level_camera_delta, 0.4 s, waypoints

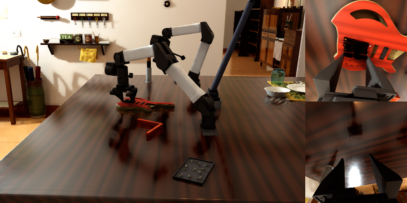R 93 375 1948, -18 98 4, -21 0 -98, 72. L -129 462 1582, 4 100 6, 93 -1 -37, 63. Camera 1262, 0 28 96, 100 -1 0

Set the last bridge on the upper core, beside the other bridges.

R500500500500500500500 L501502500500501500498
